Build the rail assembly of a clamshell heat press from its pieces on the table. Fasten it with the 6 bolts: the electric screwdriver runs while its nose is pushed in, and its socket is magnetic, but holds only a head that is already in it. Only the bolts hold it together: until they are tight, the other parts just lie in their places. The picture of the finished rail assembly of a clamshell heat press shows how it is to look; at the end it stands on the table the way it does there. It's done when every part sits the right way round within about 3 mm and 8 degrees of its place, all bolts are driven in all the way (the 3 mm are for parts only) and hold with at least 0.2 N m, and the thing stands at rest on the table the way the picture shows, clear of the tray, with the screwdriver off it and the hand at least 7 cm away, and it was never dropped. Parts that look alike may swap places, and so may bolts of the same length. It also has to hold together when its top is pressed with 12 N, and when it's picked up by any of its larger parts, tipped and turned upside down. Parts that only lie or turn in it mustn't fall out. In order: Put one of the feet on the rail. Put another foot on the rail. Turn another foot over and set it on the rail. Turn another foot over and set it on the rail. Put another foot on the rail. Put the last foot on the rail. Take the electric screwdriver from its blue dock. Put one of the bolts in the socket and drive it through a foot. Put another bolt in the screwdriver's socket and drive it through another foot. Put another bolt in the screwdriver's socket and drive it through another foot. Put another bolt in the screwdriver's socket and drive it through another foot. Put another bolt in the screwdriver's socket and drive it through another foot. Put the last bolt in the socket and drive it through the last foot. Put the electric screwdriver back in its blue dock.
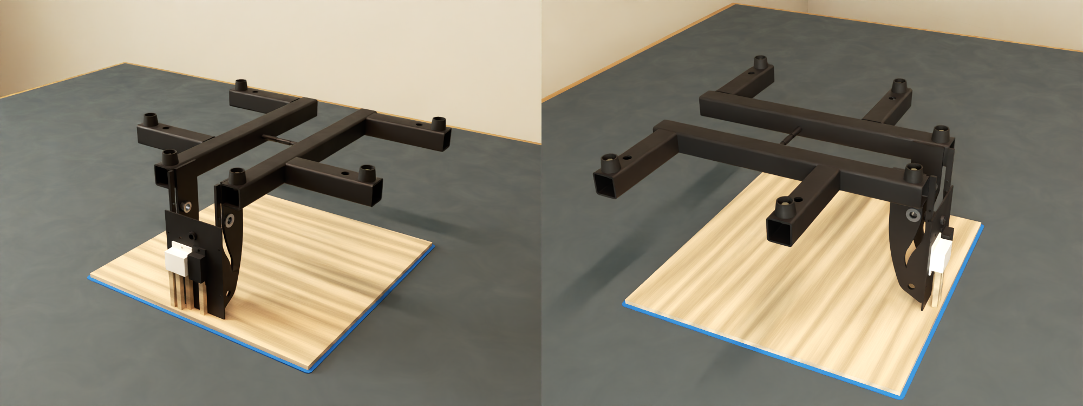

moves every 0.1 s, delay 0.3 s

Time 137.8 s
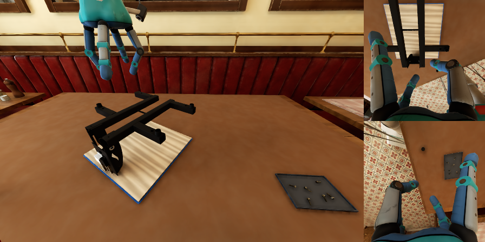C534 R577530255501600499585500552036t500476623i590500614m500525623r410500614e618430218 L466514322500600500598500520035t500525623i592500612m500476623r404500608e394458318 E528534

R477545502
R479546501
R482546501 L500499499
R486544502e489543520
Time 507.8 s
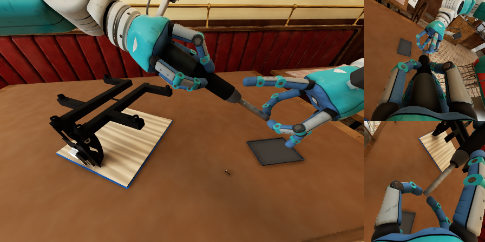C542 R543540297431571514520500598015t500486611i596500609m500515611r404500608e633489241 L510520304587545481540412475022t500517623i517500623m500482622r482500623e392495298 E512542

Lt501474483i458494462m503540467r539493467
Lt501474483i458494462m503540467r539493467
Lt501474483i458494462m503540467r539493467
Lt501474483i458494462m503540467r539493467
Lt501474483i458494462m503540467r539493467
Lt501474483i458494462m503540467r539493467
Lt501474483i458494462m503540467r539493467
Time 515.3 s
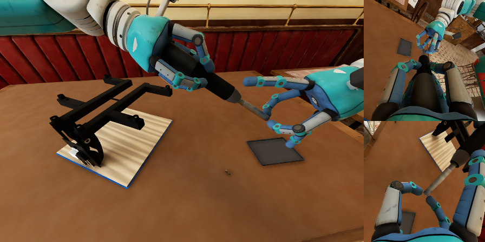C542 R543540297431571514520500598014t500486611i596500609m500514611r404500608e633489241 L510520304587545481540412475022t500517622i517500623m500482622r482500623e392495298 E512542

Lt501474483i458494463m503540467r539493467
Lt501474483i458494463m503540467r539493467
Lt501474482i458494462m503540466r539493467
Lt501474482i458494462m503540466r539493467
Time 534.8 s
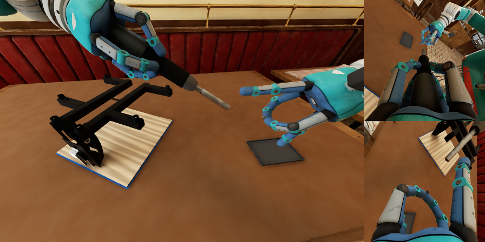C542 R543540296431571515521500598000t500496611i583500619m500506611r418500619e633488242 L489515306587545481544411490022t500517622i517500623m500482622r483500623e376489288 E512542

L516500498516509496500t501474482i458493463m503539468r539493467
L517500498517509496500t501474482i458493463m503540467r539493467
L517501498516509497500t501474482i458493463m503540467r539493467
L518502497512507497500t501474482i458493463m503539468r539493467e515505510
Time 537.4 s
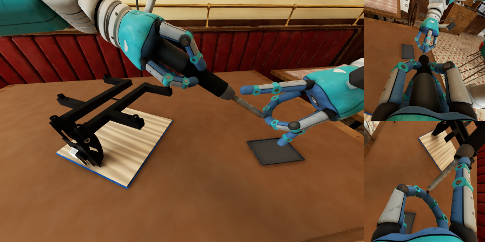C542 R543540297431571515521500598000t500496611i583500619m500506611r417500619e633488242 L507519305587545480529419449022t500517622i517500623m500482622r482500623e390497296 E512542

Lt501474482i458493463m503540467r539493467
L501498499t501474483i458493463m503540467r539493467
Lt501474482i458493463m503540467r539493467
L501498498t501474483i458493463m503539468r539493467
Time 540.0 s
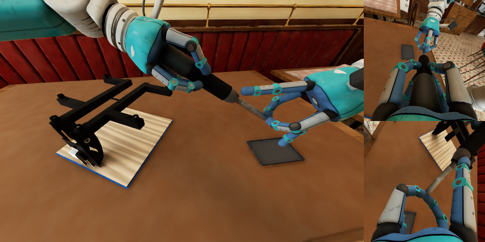C542 R543540296431571515521500598000t500495611i583500619m500506611r418500619e633488242 L509520304587544480529419449022t500517622i517500623m500482622r482500623e392498296 E512542

R498497499i499500501 Lt501474483i458493463m503539468r539493468
Ri500500501 Lt501474483i458493463m503540467r539493467
Rt500498501m500502501r501500501 Lt501474483i458493463m503540467r539493467
Rt500496501i501500500m500502500 Lt501474483i458493463m503539468r539493467
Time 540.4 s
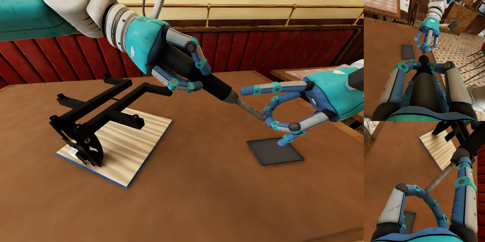C542 R543540297431571515521500598000t500494611i583500619m500507611r418500619e633488242 L509521304587545480529419449022t500517622i517500623m500482622r482500623e392498296 E512542

Rt500491501i506500496m500506500r493500496 Lt501474483i458493463m503539468r539493467
Rt500491501i510500493m500505500 Lt501474482i458493463m503539467r539493467
Rt500492501i508500494r489500492 Lt501474483i458493463m503540467r539493467
Ri505500496 Lt501474483i458493463m503540467r539493468
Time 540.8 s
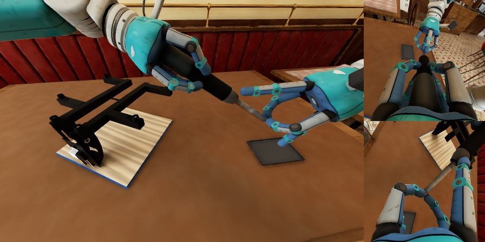C542 R543540296431571515521500598004t500491611i583500619m500509611r418500619e633488242 L509521304587545480529419449022t500517622i517500623m500482622r483500623e392498296 E512542

Rt500498501i505500496r494500495 Lt501474483i458493463m503540467r539493468
Rt500502500i505500495r496500497 Lt501474483i458493463m503539468r539493468
Rt500504500r497500497 Lt501474483i458493463m503539468r539493468
Ri502500498 Lt501474483i458493463m503540467r539493468
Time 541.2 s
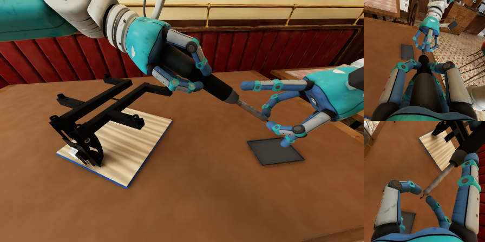C542 R543540297431571515521500598018t500483611i591500613m500514611r408500612e633488242 L509521304587545479529419449022t500517622i517500623m500482622r483500623e392498297 E512542

Ri502500498 Lt501474483i458493463m503540467r539493468
Ri502500498r498500498 Lt501474483i458493463m503540467r539493468
Rr498500498 Lt501474483i458493463m503539468r539493468
Rr498500498 Lt501474483i458493463m503539468r539493468
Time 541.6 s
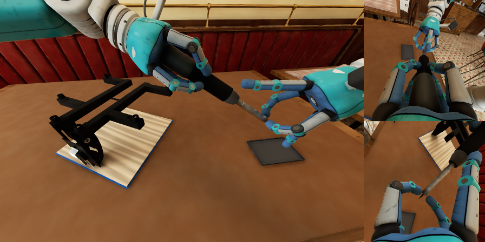C542 R543540297431571515521500598014t500486612i593500611m500514611r408500612e633488242 L509521304587544480529419449022t500517622i517500623m500482622r483500623e392498297 E512542

Ri502500498 Lt501474483i458493463m503540467r539493468
Ri504500496 Lt501474483i458493463m503540467r539493468
Lt501474483i458493463m503540467r539493468
Lt501474483i458493463m503539468r539493468
Lt501474483i458493463m503539468r539493468
Lt501474483i458493463m503540467r539493468
Lt501474483i458493463m503540467r539493468
Lt501474483i458493463m503540467r539493468
Lt501474483i458493463m503539467r539493468
R501497499 L498497500t501474483i458493463m503539467r539493468
R505493498 L493494501t501474483i458493463m503540467r539493468
R511487496499501499500 L485490504t501474483i458493463m503540467r539493468
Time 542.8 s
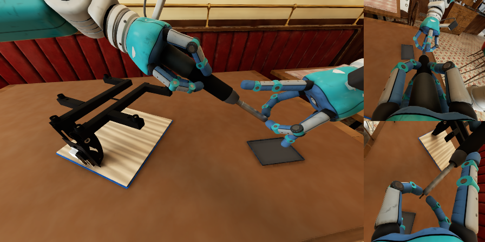C542 R543540297431571515521500598014t500486612i592500612m500514611r410500614e633488242 L509521304587544480529419449022t500517622i517500623m500482622r483500623e392498297 E512542

R521479492496503495500 L475486509501500503500t501474483i458493463m503540467r539493468
R531473489493506489500 L467482516502500506500t501474483i458493463m503540467r539493468
R538471486489510483500 L462481524502500509500t501474483i458493463m503539468r539493468
R541472484485514477500 L461482528503500513500t501474483i458493463m503540467r539493468
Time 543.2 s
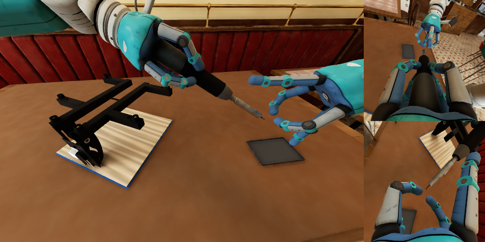C542 R548535295434574514523502597014t500486612i592500612m500514611r410500614e636483239 L502518307586546480531420449022t500517622i517500623m500482622r483500623e388495295 E512542

R542473483484517473500 L462482530503500515500t501474483i458493463m503540467r539493468
R542474483486519472500 L463482531503500516500t501474483i458493463m503540467r539493468
R541475484489518473500 L463483531504501517500t501474483i458493463m503540467r539493468
R538477486492515477500 L463483532504501518500t501474483i458493462m503540467r539493468
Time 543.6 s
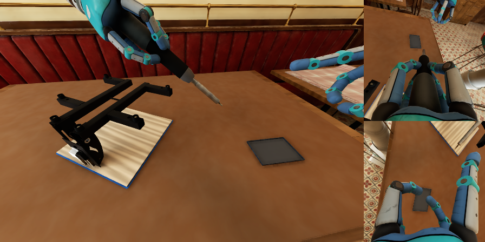C542 R566524289463593508544510589014t500486612i592500612m500514611r410500614e639466236 L486511319577562482545429446022t500517622i517500623m500482622r483500623e381483294 E512542

R532481488495511484500 L463484533504500518500t501474483i458493462m503540467r539493468
R525485490497507490500 L463483533504500519500t501474483i458493463m503540467r539493468
R517490492 L463482533505500519500t501474483i458493463m503540467r539493468
R509493495 L464481533505500519500t501474483i458493463m503540467r539493468
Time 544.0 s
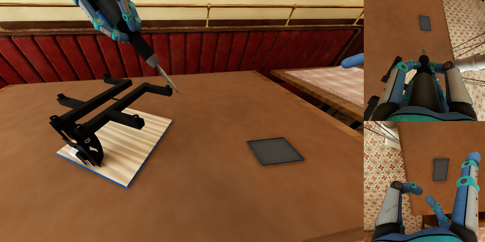C542 R583515282496600501565502576014t500486612i592500612m500514611r410500614e640456234 L469505333558580486561446442022t500517622i517500623m500482622r483500623e382471296 E512542

R503496497 L465482533504500519500t501474483i458493462m503540466r539493468
R501498499 L465484533504500518500t501474483i458493462m503540466r539493468
L464487533504500517500t501474483i458493462m503540466r539493468
L463490533504500516500t501474483i458493463m503540467r539493468
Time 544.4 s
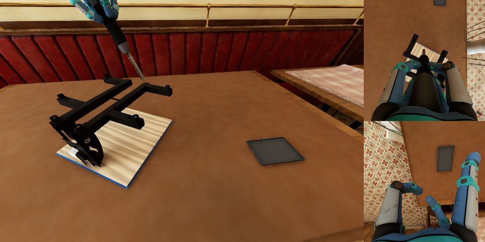C542 R588513280500600500567500574014t500486612i592500612m500514611r410500614e640453230 L453499348533594491573469439022t500517622i517500623m500482622r483500623e387462300 E512542

L464494533504500514500t501474483i458493463m503540466r539493468
L465498533503500512500t501474483i458493463m503540466r539493468
L467503530502500508500t501474483i458493462m503540466r539493468
L470507526t501474483i458494462m503540466r539493468
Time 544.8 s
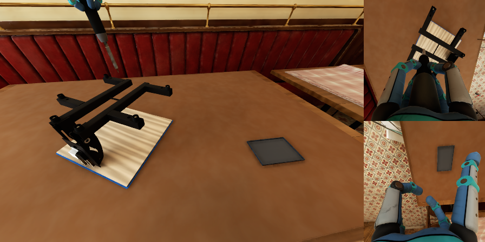C542 R589513280500600500567500574014t500486612i592500612m500514611r410500614e640454230 L436495363511599496578489438022t500517622i517500623m500482622r483500623e393457304 E512542

L476511520t501474483i458493463m503540466r539493468
L484512513501501501500t501474483i458493463m503540466r539493468
L492511506t501474483i458493462m503540466r539493468
L497507502t501474483i458494462m503540466r539493468
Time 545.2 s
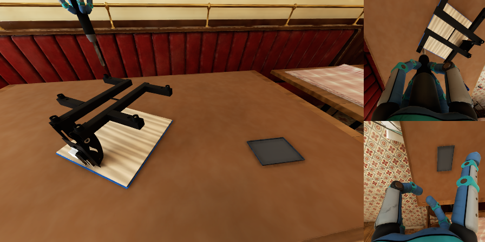C542 R588513280500600500567500574014t500486612i592500612m500514611r410500614e640454230 L423499374504600497578495438022t500517622i517500623m500482622r483500623e400457307 E512542

L499502500t501474483i458494462m503540465r539493468
Lt501474483i458493462m503540465r539493468
Lt501474483i458493463m503540466r539493468
Lt501474483i458493462m503540466r539493468
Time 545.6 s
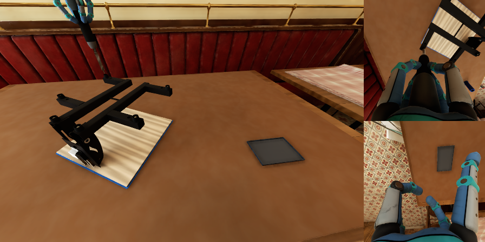C542 R588513280500600500567500574014t500486612i592500612m500514611r410500614e640454230 L421503376504600498578496437022t500517622i517500623m500482622r483500623e401459308 E512542

Lt501474483i458494462m503540466r539493468
Lt501474483i458494462m503540465r539493468
Lt501474483i458494462m503540465r539493468
Lt501474483i458494462m503540466r539493468
Lt501474483i458494462m503540466r539493468
Lt501474483i458494462m503540466r539493468
Lt501474483i458494462m503540465r539493468
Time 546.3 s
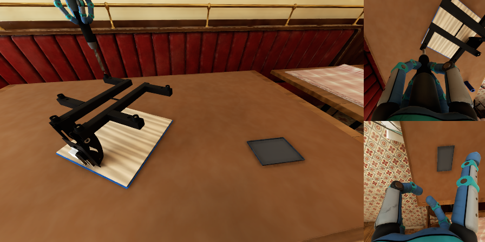C542 R589513280500600500567500574014t500486612i592500612m500514611r410500614e640454230 L421504376504600498578496437022t500517622i517500623m500482622r483500623e401459308 E512542

Lt501474483i458494462m503540465r539493468
Lt501474483i458494462m503540465r539493468
Lt501474483i458494462m503540466r539493468
Lt501474483i458494462m503540466r539493468
Lt501474483i458494462m503540465r539493468
Lt501474483i458494462m503540465r539493468
Lt501474483i458494462m503540465r539493468
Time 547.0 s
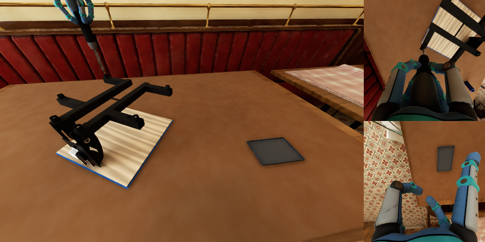C542 R589513280500600500567500574014t500486612i592500612m500514611r410500614e640454230 L421504376504600498578496437022t500517622i517500623m500482622r483500623e401459308 E512542

Lt501474483i458494462m503540466r539493468
Lt501474483i458494462m503540466r539493468
Lt501474483i458494462m503540465r539493468
L499498500t501474483i458494462m503540465r539493468
L498500501t501474483i458494462m503540465r539493468
L499501501t501474483i458494462m503540466r539493468
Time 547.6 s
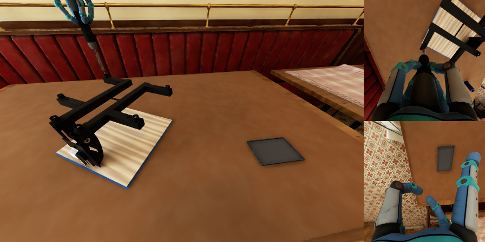C542 R589513280500600500567500574014t500486612i592500612m500514611r410500614e640454230 L421504376504600498578496437022t500517622i517500623m500482622r483500623e401459308 E512542

L500502500t501474483i458494462m503540466r539493468
L501500499t501474483i458494462m503540465r538493468
L501499498t501474483i458494462m503540465r538493468
Lt501474483i458494462m503540465r538493468
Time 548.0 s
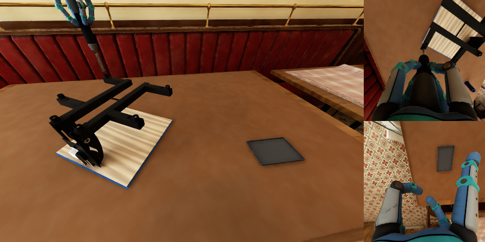C542 R589513280500600500567500574014t500486612i592500612m500514611r410500614e640454230 L421505377504600498578496437022t500517622i517500623m500482622r483500623e402460308 E512542

L500498499t501474483i458494462m503540466r538493469
Lt501474483i458494462m503540466r538493469
L500497498t501474483i458494462m503540465r538493468
L500497498t501474483i458494462m503540465r538493468
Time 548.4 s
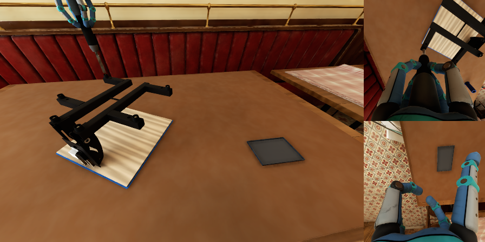C542 R589513280500600500567500574014t500486612i592500612m500514611r410500614e640454230 L421506377504600498578496437022t500517622i517500623m500482622r483500623e402460308 E512542

Lt501474483i458494462m503540466r538493469
L500498499t501474483i458494462m503540466r538493469
L500499499t501474483i458494462m503540466r538493469
L500500499t501474483i458494462m503540466r538493469
L500497499t501474483i458494462m503540466r538493469
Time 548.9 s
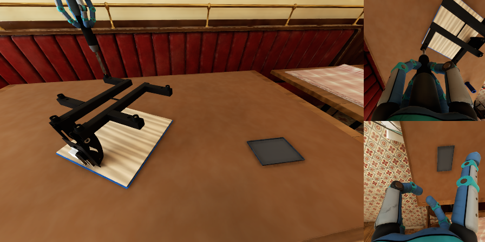C542 R589513280500600500567500574014t500486612i592500612m500514611r410500614e640454230 L421506377504600498578496437022t500517622i517500623m500482622r483500623e402460308 E512542

Lt501474483i458494462m503540466r538493468
L500498499t501474483i458494462m503540465r538493468
Lt501474483i458494462m503540466r538493469
Lt501474483i458494462m503540466r538493469
Lt501474483i458494462m503540466r538493469
Lt501474483i458494462m503540466r538493469
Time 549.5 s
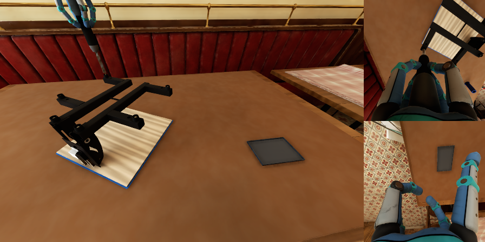C542 R589513280500600500567500574014t500486612i592500612m500514611r410500614e640454230 L421506377504600498578496437022t500517622i517500623m500482622r483500623e402460308 E512542

Lt501474483i458494462m503540466r538493469
Lt501474483i458494462m503540466r538493469
Lt501474483i458494462m503540466r538493469
Lt501474483i458494462m503540466r538493469
Lt501474483i458494462m503540466r538493469
Lt501474483i458494462m503540466r538493469
L499497499t501474483i458494462m503540466r538493469
L500495499t501474483i458494462m503540466r538493469
Lt501474483i458494462m503540466r538493469
L500496499t501474483i458494462m503540465r538493469
L499497498t501474483i458494462m503540465r538493469
Lt501474483i458494462m503540465r538493469
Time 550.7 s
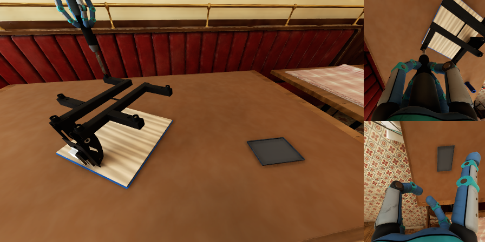C542 R589513280500600500567500574014t500486612i592500612m500514611r410500614e640454230 L421506377503600498578496437022t500517622i517500623m500482622r483500623e402460308 E512542

L500497499t501474483i458494462m503540466r538493469
Lt501474483i458494462m503540466r538493469
L500498499t501474483i458494462m503540465r538493469
Lt501474483i458494462m503540465r538493469
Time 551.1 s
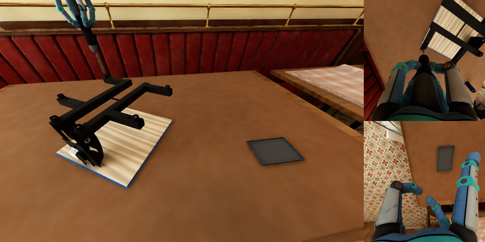C542 R589513280500600500567500574014t500486612i592500612m500514611r410500614e640454230 L421506377504600498578496437022t500517622i517500623m500482622r483500623e401460308 E512542

L500499498t501474483i458494462m503540465r538493469
L500499499t501474483i458494462m503540466r538493469
L500499499t501474483i458494462m503540466r538493469
L501499500t501474483i458494462m503540465r538493469
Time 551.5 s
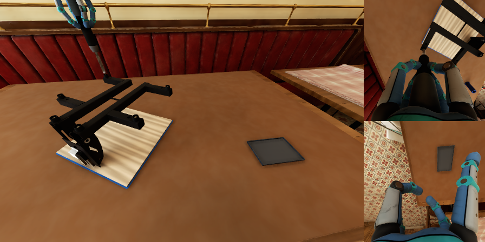C542 R589513280500600500567500574014t500486612i592500612m500514611r410500614e640454230 L421507377504600498578496437022t500517622i517500623m500482622r483500623e401461308 E512542

Lt501474483i458494462m503540465r538493469
L501498500t501474483i458494462m503540465r538493469
L500498499t501474483i458494462m503540466r538493469
L500498499t501474483i458494462m503540466r538493469
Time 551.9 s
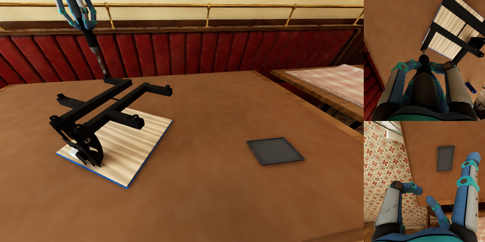C542 R589513280500600500567500574014t500486612i592500612m500514611r410500614e640454230 L421507377504600498578496437022t500517622i517500623m500482622r483500623e402461308 E512542

L499498499t501474483i458494462m503540465r538493469
Lt501474483i458494462m503540465r538493469
L500499499t501474483i458494462m503540465r538493469
Lt501474483i458494462m503540466r538493469
L500497499t501474483i458494462m503540466r538493469
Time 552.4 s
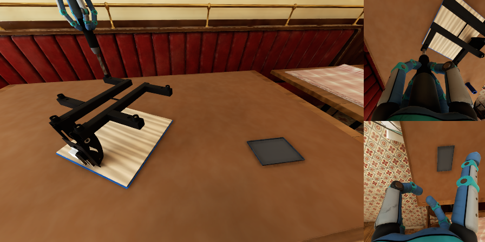C542 R589513280500600500567500574014t500486612i592500612m500514611r410500614e640454230 L422508378504600498578496437022t500517622i517500623m500482622r483500623e402461308 E512542

Lt501474483i458494462m503540466r538493469
Lt501474483i458494462m503540465r538493469
Lt501474483i458494462m503540465r538493469
Lt501474483i458494461m503540465r538493469
Lt501474483i458494462m503540466r538493469
Lt501474483i458494462m503540466r538493469
Lt501474483i458494462m503540465r538493469
Lt501474483i458494462m503540465r538493469
Lt501474483i458494461m503540465r538493469
L499498498t501474483i458494461m503540465r538493469
L498498497t501474483i458494462m503540466r538493469
L496498496t501474483i458494462m503540466r538493469
L496498496t501474483i458494462m503540465r538493469
L497498497t501474483i458494463m503540465r538493469
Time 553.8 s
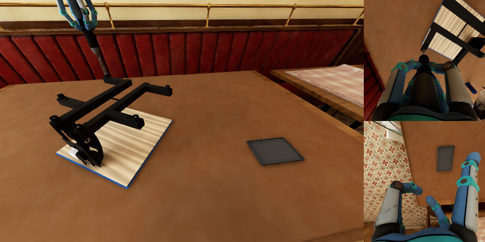C542 R589513280500600500567500574014t500486612i592500612m500514611r410500614e640454230 L421508377504600498578496437022t500517622i517500623m500482622r483500623e401461308 E512542

L499498498t501474483i459494463m503540465r538493469
L501498500t501474483i459494463m503540465r538493469
L503498501t501474483i459494463m503540465r538493469
L504498501t501474483i459494463m503540466r538493469
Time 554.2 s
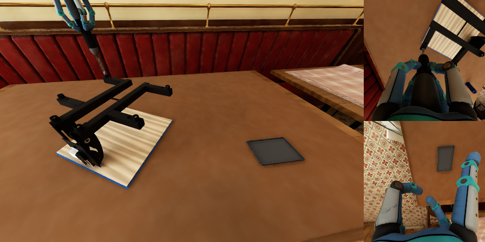C542 R589513280500600500567500574014t500486612i592500612m500514611r410500614e640454230 L420508376504600498578496437022t500517622i517500623m500482622r483500623e400461308 E512542

Lt501474483i459494463m503540466r538493469
Lt501474483i458494463m503540466r538493469
Lt501474483i458494462m503540465r538493469
Lt501474483i458494463m503540465r538493469
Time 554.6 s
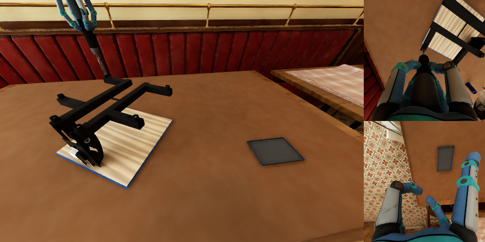C542 R589513280500600500567500574014t500486612i592500612m500514611r410500614e640454230 L421508377504600498578496437022t500517622i517500623m500482622r483500623e401461308 E512542

Lt501474483i459494463m503540466r538493469
Lt501474483i459494463m503540466r538493469
Lt501474483i459494463m503540466r538493469
Lt501474483i458494462m503540465r538493469
L500499499t501474483i458494462m503540465r538493469
L500501499t501474483i459494463m503540466r538493469
L500502499t501474483i459494463m503540466r538493469
Lt501474483i459494463m503540466r538493469
L500502499t501474483i459494463m503540466r538493469
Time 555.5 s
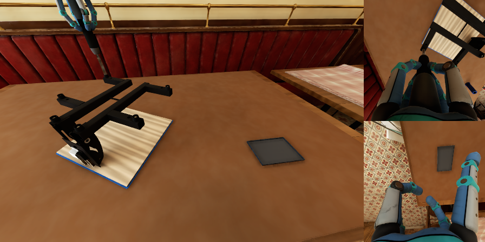C542 R589513280500600500567500574014t500486612i592500612m500514611r410500614e640454230 L421508377504600498578496437022t500517622i517500623m500482622r483500623e401461308 E512542

L500503499t501474483i459494463m503540466r538493469
Lt501474483i459494463m503540466r538493469
Lt501474483i459494463m503540466r538493469
L499503500t501474483i459494463m503540466r538493469
Lt501474483i459494463m503540466r538493469
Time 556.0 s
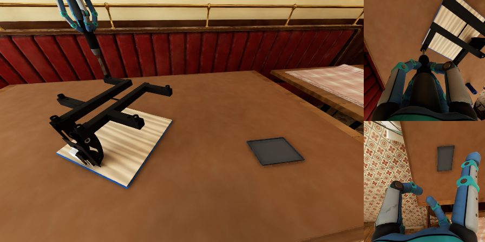C542 R589513280500600500567500574014t500486612i592500612m500514611r410500614e640454230 L422509377504600498578496437022t500517622i517500623m500482622r483500623e401462308 E512542

L499503499t501474483i459494463m503540466r538493469
Lt501474483i459494463m503540466r538493469
L499503499t501474483i459494463m503540466r538493469
Lt501474483i459494463m503540466r538493469
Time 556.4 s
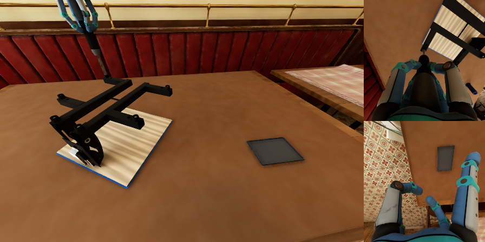C542 R589513280500600500567500574014t500486612i592500612m500514611r410500614e640454230 L422509377504600498578496437022t500517622i517500623m500482622r483500623e401462308 E512542

L499503499t501474483i459494463m503540466r538493469
Lt501474483i459494463m503540466r538493469
Lt501474483i459494463m503540466r538493469
Lt501474483i459494463m503540466r538493469
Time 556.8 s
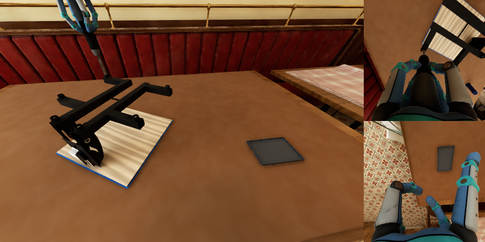C542 R589513280500600500567500574014t500486612i592500612m500514611r410500614e640454230 L422509377504600498578496437022t500517622i517500623m500482622r483500623e401462308 E512542

Lt501474483i459494463m503540466r538493469
Lt501478486i462493469m504536473r535492474
L499503499t501483491i468492478m504529481r528491483
Lt501487494i474493485m505523488r521492489
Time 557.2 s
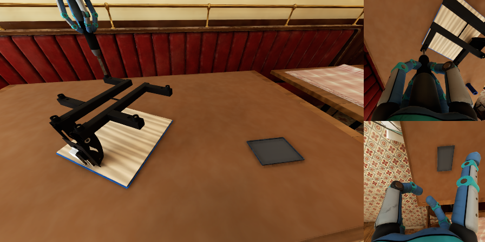C542 R589513280500600500567500574014t500486612i592500612m500514611r410500614e640454230 L422509377504600498578496437022t500517622i517500623m500482622r483500623e401462308 E512542

L499503499t501489495i479494488m505519490r516493492
Lt501491496i482495491m505515493r514495494
Lt501492496i484495492m505513494r512495495
L499504500t501493497i486496494m504512495r511496496
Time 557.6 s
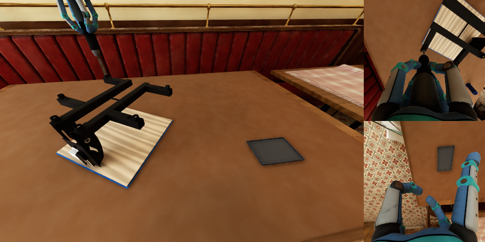C542 R589513280500600500567500574014t500486612i592500612m500514611r410500614e640454230 L421509377504600498578496437022t500518623i517500623m500482622r482500623e401462308 E512542

Li487496494m504511495r510496496
L500503499t501494498i488497495m503510496r510496496
Li488497495m503509497r509497497
Li488497495m503509497r509497497
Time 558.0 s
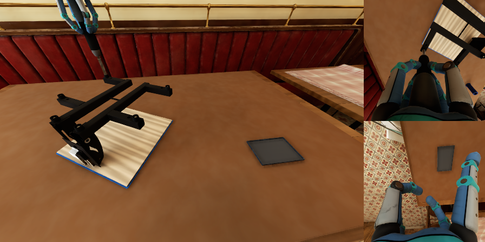C542 R589513280500600500567500574014t500486612i592500612m500514611r410500614e640454230 L421510377504600498578496437023t500518623i518500623m500481622r482500623e401462308 E512542

Li485497493m503512495r510497496
Lt501484492i474497485m503524487r523497487
L499503499t501474483i462497471m503536474r536497473
Lt501469478i458498462m502540466r541498465
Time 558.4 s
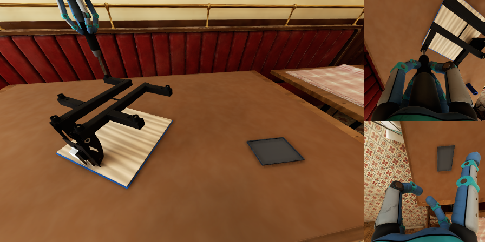C542 R589513280500600500567500574014t500486612i592500612m500514611r410500614e640454230 L422510377504600498578496437024t500518623i518500623m500481623r481500624e401462308 E512542

L499503499t501470478i458498462m502540466r541498466
Li458498462m502540466r541498466
L499503499i458498463m502540467r540498467
Li459498463m502540466r540498466
